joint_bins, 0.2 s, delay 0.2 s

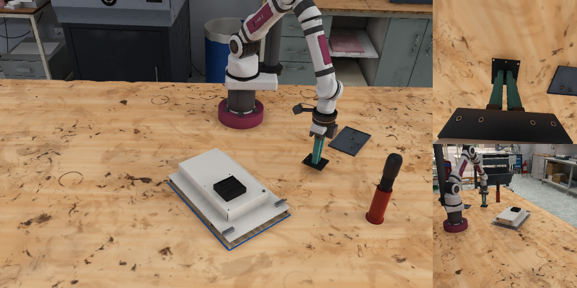R joints -37 37 111 -9 37 -28, 304 228 49, 0 1 -100, -82 58 1, 7. Camera 1276 -46 815, -80 -3 -60, -4 100 0

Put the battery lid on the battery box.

144 125 126 126 133 83 0
